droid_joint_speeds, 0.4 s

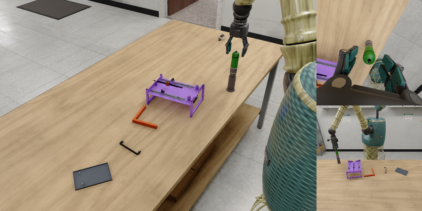R joints 166 23 -71 118 10 -36 29, 243 -764 244, -1 1 -100, -94 34 1, 67. Torso joints 609. Base. Camera 414 646 946, 14 -78 -61, -99 -15 -3

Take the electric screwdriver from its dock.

[-0.20, 0.13, 0.02, 0.03, 0.36, 0.18, -0.33, 0.43, 0.004, 0.000, 0.000, 0.000]
